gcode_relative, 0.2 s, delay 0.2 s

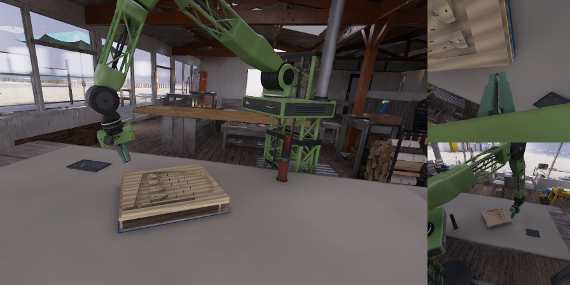R 810 158 84, -26 -10 -96, 96 1 -27, 6. Base. Camera 802 958 379, -37 -89 -26, -93 37 5

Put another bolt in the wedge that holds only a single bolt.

G91 G1 X-16.3 Y25.0 Z-1.7 A6.5 B-1.1 C3.9 S0.0
